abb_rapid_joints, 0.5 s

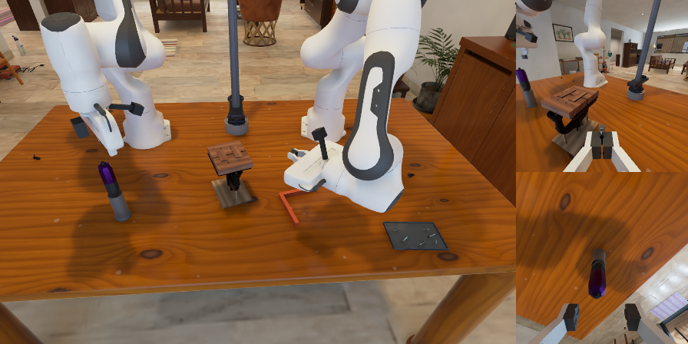R joints 12 -17 -7 150 -2 46 -119, 470 -320 248, 0 1 -100, 81 59 0, 50. L joints -2 33 6 117 51 107 25, 446 157 182, -70 -71 -1, -71 70 0, 2. Camera 1118 3 669, -78 6 -63, 7 100 1
T_ROB_R: MoveAbsJ [11.9,-16.9,-6.6,150.4,-2.1,46.2,-119.0], vmax, fine, tool0;
T_ROB_R: g_MoveTo 49.5;
T_ROB_L: MoveAbsJ [-1.8,33.3,5.6,116.7,51.3,107.3,24.7], vmax, fine, tool0;
T_ROB_L: g_MoveTo 1.6;

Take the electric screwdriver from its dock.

T_ROB_R: MoveAbsJ [9.6,-13.3,-7.8,151.1,-2.8,41.7,-115.5], vmax, fine, tool0;
T_ROB_L: g_MoveTo 0.0;
